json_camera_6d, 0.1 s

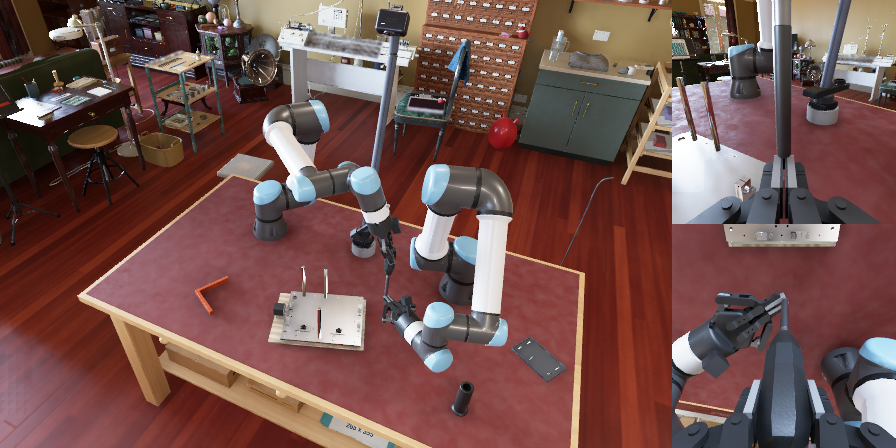R 168 91 1392, 32 77 55, 9 -60 79, 32. L 176 257 1494, -42 -46 79, 91 -24 35, 1. Camera 1252, 2 -79 -61
{"right": {"position": [0.168, 0.091, 1.392], "rotation": [-0.943, 0.202, 0.265, 0.094, -0.602, 0.793], "gripper": 0.032}, "left": {"position": [0.176, 0.257, 1.494], "rotation": [-0.029, -0.858, -0.513, 0.908, -0.238, 0.346], "gripper": 0.001}}

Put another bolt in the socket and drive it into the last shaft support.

{"right": {"position": [0.168, 0.091, 1.392], "rotation": [-0.944, 0.200, 0.264, 0.094, -0.602, 0.793], "gripper": 0.022}, "left": {"position": [0.176, 0.257, 1.494], "rotation": [-0.028, -0.857, -0.515, 0.908, -0.237, 0.345], "gripper": 0.016}}
